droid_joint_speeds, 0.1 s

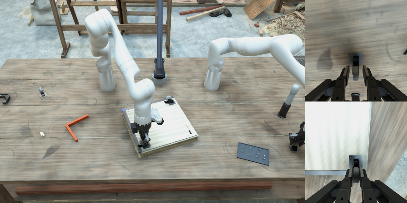R joints 15 47 -19 82 18 55 71, 554 -92 848, 1 0 -100, 94 34 1, 14. L joints -27 62 4 54 5 77 34, 552 655 810, -26 2 -97, -11 -99 0, 33. Camera 1311 -56 1812, -73 1 -69, 1 100 0

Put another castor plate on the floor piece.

[0.00, 0.00, 0.00, 0.00, 0.00, -0.01, 0.00, 1.00, 0.00, 0.01, 0.00, 0.01, 0.00, -0.03, -0.01, 0.62]
